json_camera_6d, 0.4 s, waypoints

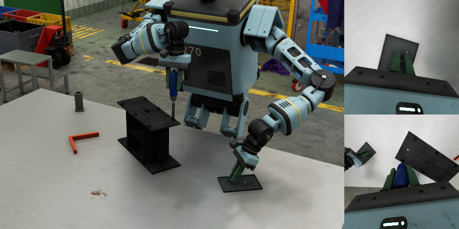R 5 -107 1722, -5 95 29, -96 -13 25, 29. L 228 236 1715, -43 85 30, -21 -42 88, 10. Base. Camera 966, 1 -91 -42
{"right": {"position": [0.005, -0.107, 1.722], "rotation": [-0.278, 0.268, -0.922, -0.959, -0.128, 0.252], "gripper": 0.029}, "left": {"position": [0.228, 0.236, 1.715], "rotation": [-0.877, -0.318, -0.360, -0.210, -0.421, 0.883], "gripper": 0.010}, "base": [0.000, 0.000, 0.000]}

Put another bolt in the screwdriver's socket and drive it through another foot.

{"right": {"position": [0.005, -0.103, 1.724], "rotation": [-0.279, 0.274, -0.920, -0.959, -0.128, 0.252], "gripper": 0.000}, "left": {"position": [0.228, 0.236, 1.715], "rotation": [-0.877, -0.320, -0.358, -0.208, -0.421, 0.883], "gripper": 0.010}, "base": [0.000, 0.000, 0.000]}
